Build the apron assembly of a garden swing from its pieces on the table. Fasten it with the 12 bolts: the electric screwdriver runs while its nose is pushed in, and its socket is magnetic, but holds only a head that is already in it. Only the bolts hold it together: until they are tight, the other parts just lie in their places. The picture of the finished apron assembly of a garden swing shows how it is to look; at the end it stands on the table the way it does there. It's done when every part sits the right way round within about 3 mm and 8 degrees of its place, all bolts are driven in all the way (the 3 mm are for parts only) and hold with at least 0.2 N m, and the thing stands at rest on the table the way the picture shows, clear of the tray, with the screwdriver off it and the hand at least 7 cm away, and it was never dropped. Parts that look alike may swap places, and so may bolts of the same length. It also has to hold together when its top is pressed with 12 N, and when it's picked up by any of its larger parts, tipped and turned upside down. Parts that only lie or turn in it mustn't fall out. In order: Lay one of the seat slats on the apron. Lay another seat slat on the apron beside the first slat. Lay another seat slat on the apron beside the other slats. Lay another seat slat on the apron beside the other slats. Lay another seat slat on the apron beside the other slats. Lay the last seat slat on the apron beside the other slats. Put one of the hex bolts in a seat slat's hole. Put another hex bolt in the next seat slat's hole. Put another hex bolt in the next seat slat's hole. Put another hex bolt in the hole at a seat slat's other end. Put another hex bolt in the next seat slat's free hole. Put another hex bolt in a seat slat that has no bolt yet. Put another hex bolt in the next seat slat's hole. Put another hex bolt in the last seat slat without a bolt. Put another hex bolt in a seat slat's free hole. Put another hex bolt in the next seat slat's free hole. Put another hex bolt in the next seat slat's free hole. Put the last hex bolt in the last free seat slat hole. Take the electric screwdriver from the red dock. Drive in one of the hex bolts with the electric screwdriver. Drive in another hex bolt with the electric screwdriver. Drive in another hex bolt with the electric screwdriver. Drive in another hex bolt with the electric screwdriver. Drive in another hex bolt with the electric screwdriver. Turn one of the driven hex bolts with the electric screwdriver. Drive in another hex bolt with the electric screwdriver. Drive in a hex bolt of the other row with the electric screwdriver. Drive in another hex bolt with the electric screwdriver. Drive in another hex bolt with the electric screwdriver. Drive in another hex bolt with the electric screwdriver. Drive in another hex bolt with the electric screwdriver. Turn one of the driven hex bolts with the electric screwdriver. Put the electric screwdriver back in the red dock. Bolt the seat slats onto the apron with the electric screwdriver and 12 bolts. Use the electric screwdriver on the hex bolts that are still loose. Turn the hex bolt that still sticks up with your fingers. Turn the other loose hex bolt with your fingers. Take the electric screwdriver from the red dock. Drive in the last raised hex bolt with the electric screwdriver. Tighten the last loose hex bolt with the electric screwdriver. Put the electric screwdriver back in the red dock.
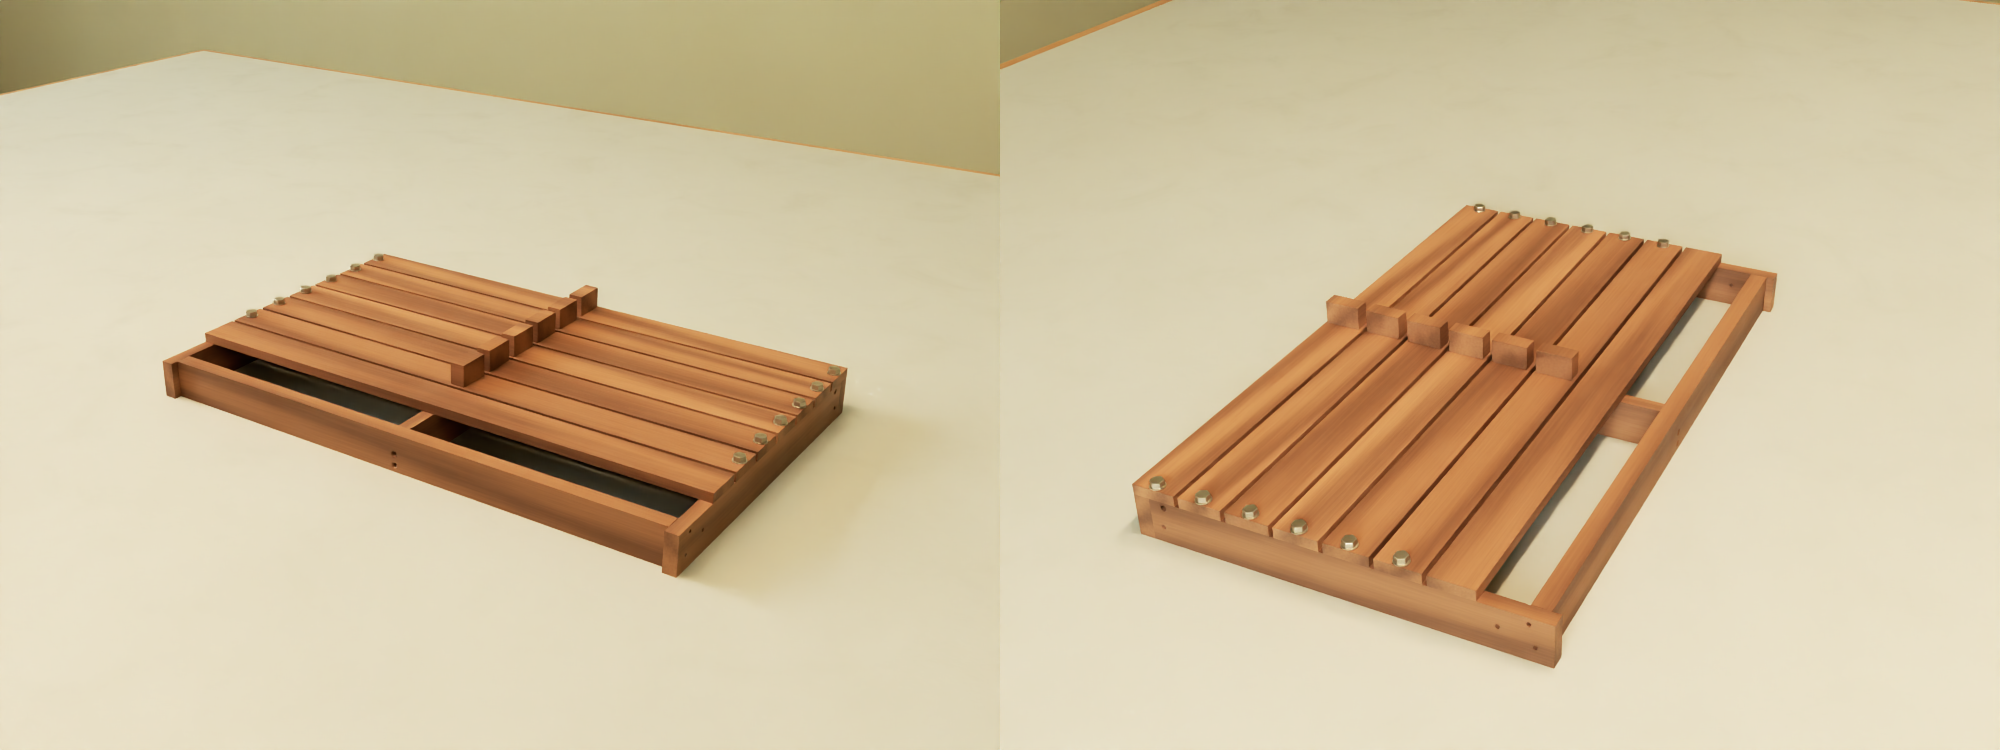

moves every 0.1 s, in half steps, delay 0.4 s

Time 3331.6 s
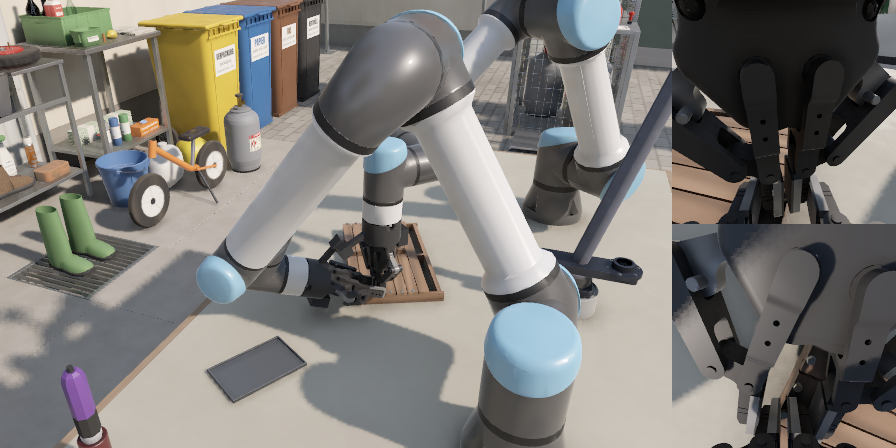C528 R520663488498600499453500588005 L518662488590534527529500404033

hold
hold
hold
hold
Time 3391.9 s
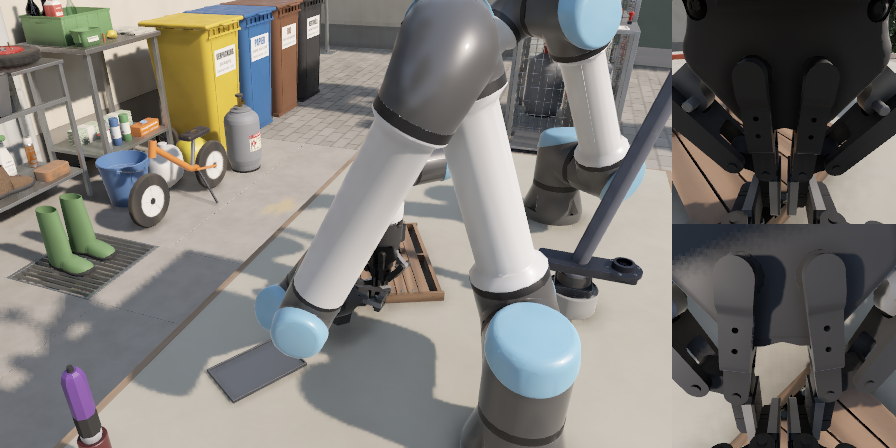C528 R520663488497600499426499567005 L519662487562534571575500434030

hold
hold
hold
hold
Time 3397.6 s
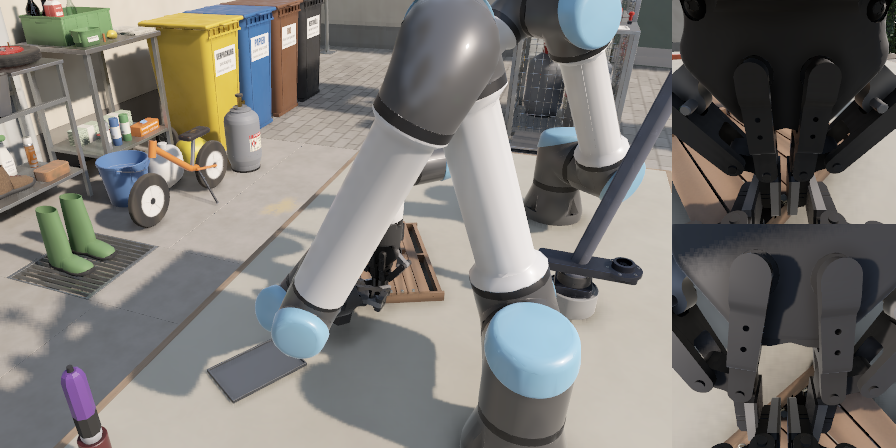C528 R520663488498600499422499563005 L519662487562534571575500434030

hold
hold
hold
hold
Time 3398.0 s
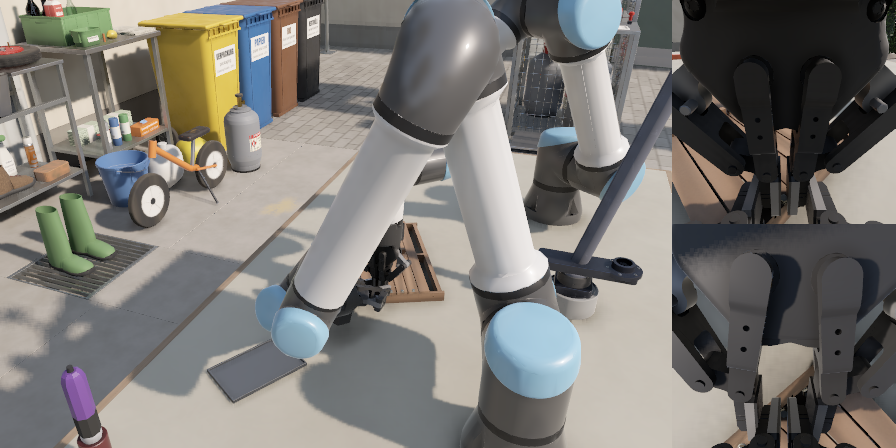C528 R520663488498600498422499563004 L519662487562534571575500434030

hold
hold
hold
hold
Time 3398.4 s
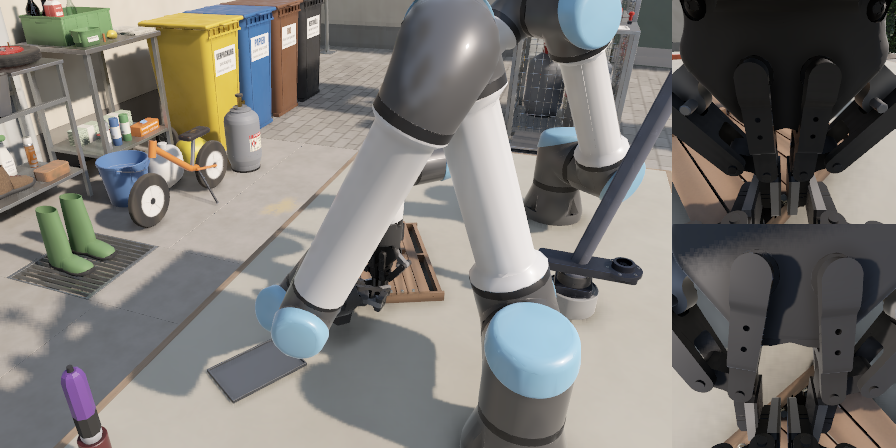C528 R520663488498600498422499563004 L519662487562534571575500434030

hold
hold
hold
hold
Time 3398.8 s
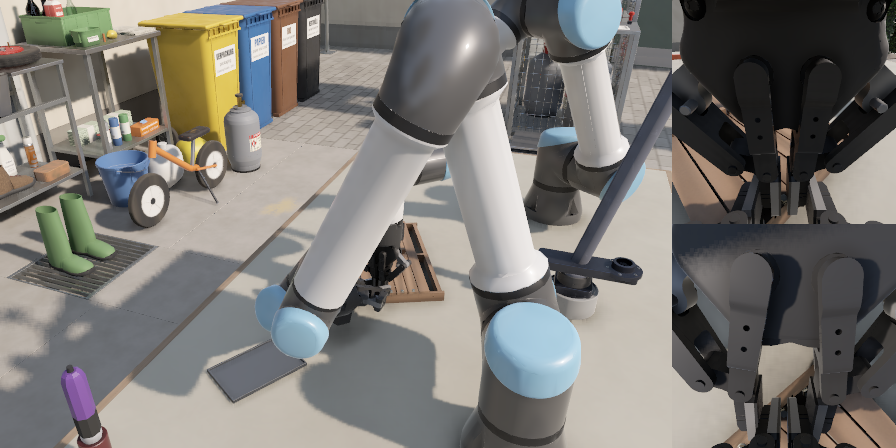C528 R520663488498600499422499563004 L519662487562534571575500434030

hold
hold
L497500499500500500500
L497500499500492500500
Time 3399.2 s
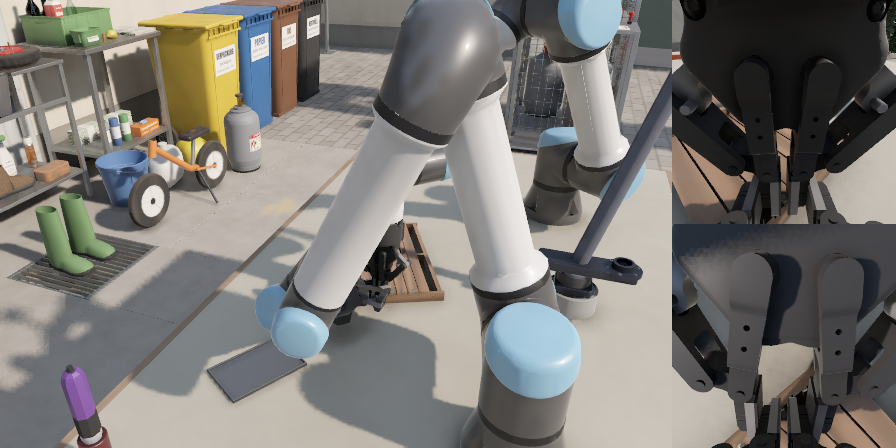C528 R520663488498600499422499563004 L519662487562534571575500434030

L499500498500484500500
L499500498500480500500
L499500498500480500500
L499500498500486500500
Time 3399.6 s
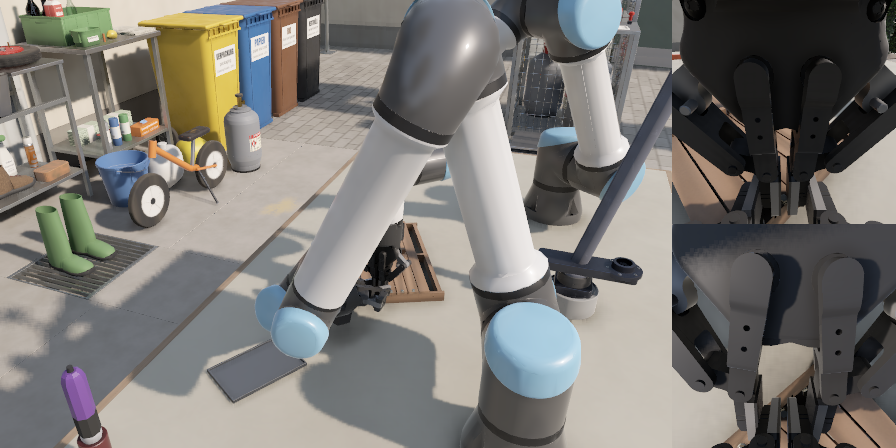C528 R520663488498600499422499562004 L519662487561534571576500435030

hold
hold
hold
hold
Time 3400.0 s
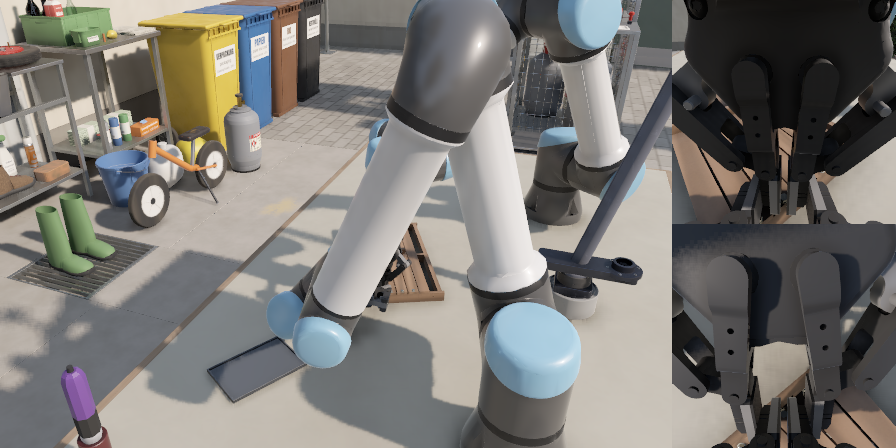C528 R520663488498600499421499561004 L519662487552534578583500444031

hold
hold
hold
hold
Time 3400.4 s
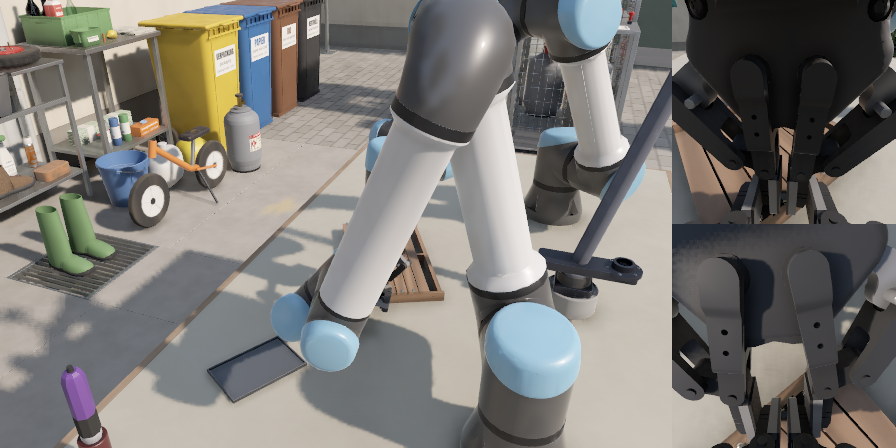C528 R520663488498600499421499561004 L519662487552534579584500445031

hold
hold
R511544508503500496500
R511542508503498496500
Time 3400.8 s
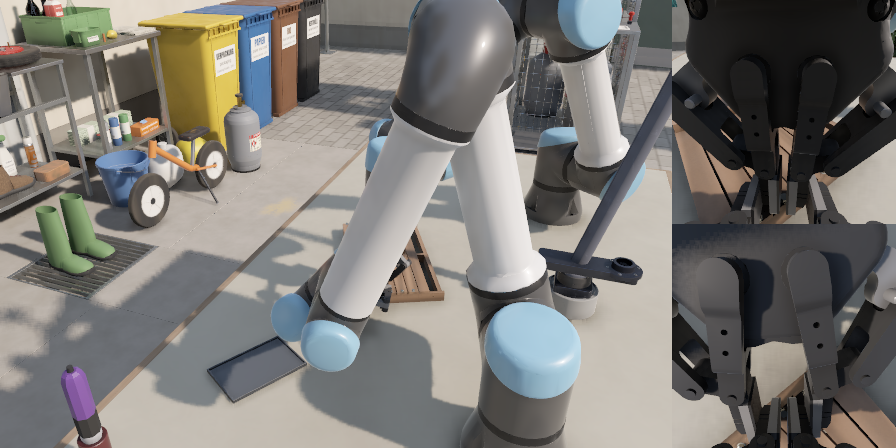C528 R520663488498600499421499561004 L519662487552534579584500445031

R511542508503496496500
R511542508503494496500
R511542508503494496500
R511542508503494496500
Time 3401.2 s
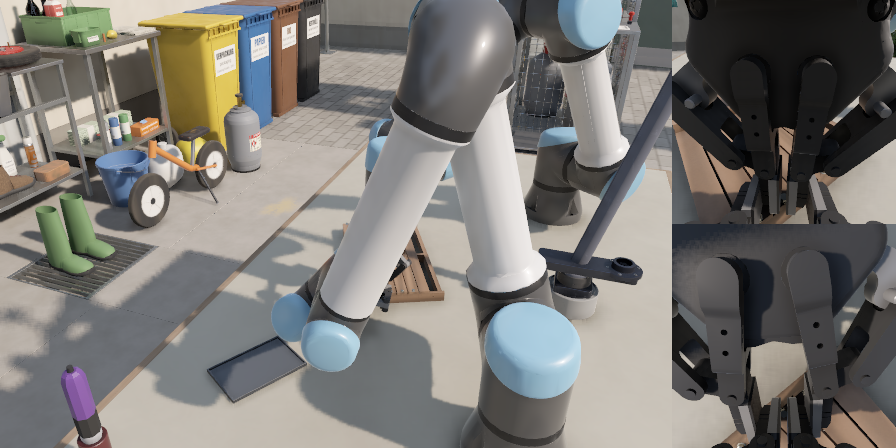C528 R520663488498600499421499561004 L519662487551534579584500445031

R511542508503494496500
hold
hold
hold
